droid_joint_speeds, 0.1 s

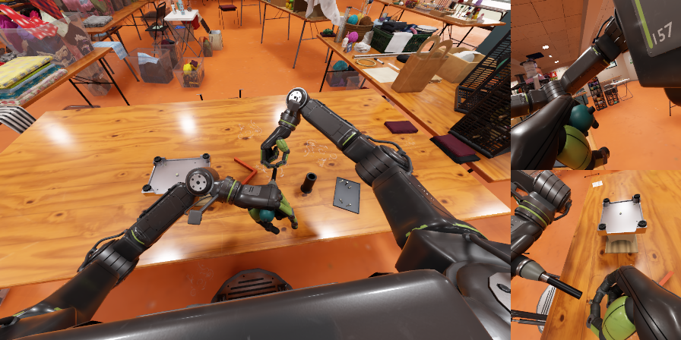R joints 65 27 -57 67 103 -105 -19, 436 -128 171, -71 -11 -70, 15 94 -30, 0, tips 19 41 106, 19 54 108, 7 45 62, -10 43 56, -22 41 51. L joints 32 21 -51 117 101 -62 -31, 231 -98 208, -46 -52 -72, 7 79 -61, 20, tips 15 -23 124, 15 -71 125, 6 -43 74, -10 -37 71, -22 -33 68. Torso joints 411. Base. Head -8 52. Camera 98 -11 613, 61 -8 -79, -14 -99 0

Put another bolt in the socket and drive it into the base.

[0.03, 0.00, -0.01, 0.13, 0.01, -0.04, 0.18, 1.00, 0.000, 0.000, 0.000, 0.000, 0.000, 0.000, 0.000, 0.000, 0.000, 0.000, 0.000, 0.000, 0.000, 0.000, 0.000, 0.00, 0.00, 0.00, 0.00, 0.00, 0.00, 0.00, 0.79, 0.000, 0.000, 0.000, 0.000, 0.000, 0.000, 0.000, 0.000, 0.000, 0.000, 0.000, 0.000, 0.000, 0.000, 0.000, 0.000, 0.000, 0.000, 0.00, 0.00, 0.00]
